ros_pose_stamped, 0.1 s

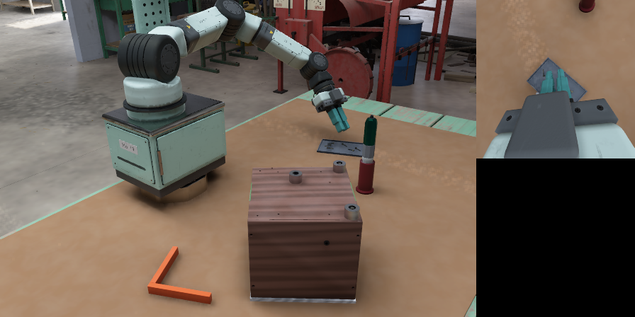R 265 486 83, 64 -21 -74, -31 -95 0, 10. Camera 890 -694 634, -61 66 -45, 75 66 -4
pose: {position: {x: 0.2646, y: 0.4855, z: 0.0829}, orientation: {x: 0.921, y: -0.144, z: 0.358, w: 0.058}}
gripper: {position: 0.0102}

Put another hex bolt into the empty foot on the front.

pose: {position: {x: 0.2529, y: 0.5123, z: 0.0612}, orientation: {x: 0.890, y: -0.141, z: 0.429, w: 0.067}}
